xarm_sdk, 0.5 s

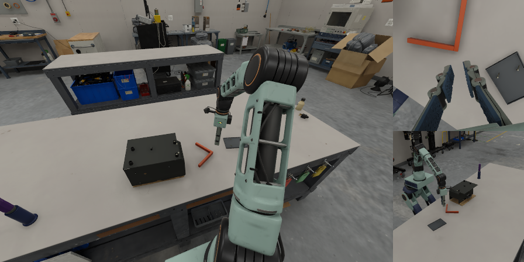R 525 -195 121, -1 4 -100, 84 -55 -3, 22. Base. Camera 0 108 691, 72 -25 -65, -32 -95 0
arm.set_servo_cartesian([524.7, -195.5, 120.7, -178.2, -1.3, 56.9])
arm.set_gripper_position(136)
base.move(0.0, 0.0, 0.0)

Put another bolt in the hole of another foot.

arm.set_servo_cartesian([552.8, -293.7, 71.4, -179.5, -0.3, 32.1])
base.move(0.0, 0.1, 0.0)
